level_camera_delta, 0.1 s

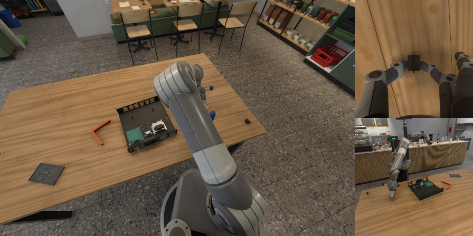R 157 749 608, 24 97 -2, 10 -5 -99, 23, tips 0 -25 176, 30 100 174, 0 22 178, -30 100 174. Base. Head 12 56. Camera 792, 0 83 56, 100 0 0

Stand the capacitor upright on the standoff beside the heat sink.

R509496502497500526485t500506498i500500499m500492498r500500500 B500500500
